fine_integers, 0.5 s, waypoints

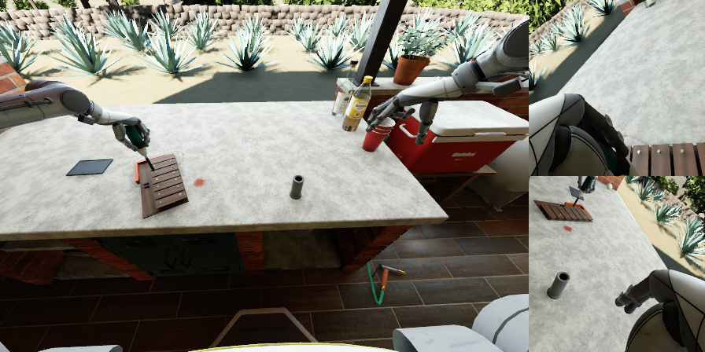R 539 -378 281, 0 0 -100, 64 77 0, 104, tips 9 -10 133, 26 112 135, 7 112 136, -11 43 71. L 683 428 163, -3 -1 -100, -85 53 2, 23, tips 15 -31 133, 25 -67 135, 6 -74 136, -12 -64 131. Base. Camera 135 -3 548, 69 -3 -72, -4 -100 0
53886,-37793,28125,-10748,-29494,23,10370,878,-982,13309,2579,11226,13494,707,11224,13566,-1108,4340,7107,68304,42841,16346,15082,-27262,-101,2304,1543,-3115,13339,2514,-6681,13482,609,-7399,13605,-1193,-6406,13120,0,0,0

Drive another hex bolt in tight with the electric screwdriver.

53852,-37792,28120,-10554,-29553,-31,10324,922,-979,13368,2599,11237,13455,705,11238,13565,-1112,4313,7031,68297,42699,16141,15978,-28848,-9,803,1948,-5738,12424,2282,-5493,13076,595,-5908,13021,-1142,-6144,12979,-3,-22,2
